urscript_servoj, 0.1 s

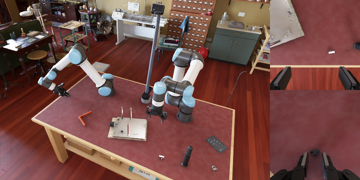R joints -67 32 98 85 99 -9, 312 -782 30, -42 58 -70, 81 59 0, 26. L joints 4 -6 101 95 90 4, 498 260 313, 2 0 -100, 0 100 0, 85. Camera 1371 488 1252, -72 -33 -61, -42 91 2
servoj([-1.1752, 0.5644, 1.7081, 1.4903, 1.7329, -0.1634]) # right
rq_move(178) # right
servoj([0.0627, -0.1021, 1.7549, 1.6531, 1.5702, 0.0630]) # left
rq_move(0) # left

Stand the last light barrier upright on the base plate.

servoj([-1.1760, 0.5588, 1.7258, 1.5094, 1.7354, -0.1618]) # right
rq_move(229) # right
